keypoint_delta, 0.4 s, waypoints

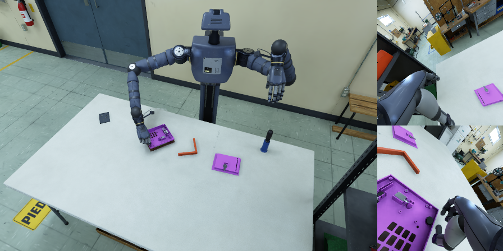R -286 1223 1043, -2 100 -2, 47 -1 -88, 14, tips 17 27 107, 17 68 108, 7 43 74, -10 40 66, -21 39 59. L 403 725 938, 0 100 0, 10 0 100, 96, tips 15 12 123, 21 -106 124, 4 -106 125, -13 -107 122, -28 -104 102. Base. Camera 2042, 0 71 70, 100 0 0

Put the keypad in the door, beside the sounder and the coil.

R500456500497501505501501497t500500500i500500500m500500500r500500500l500500499 B500500500
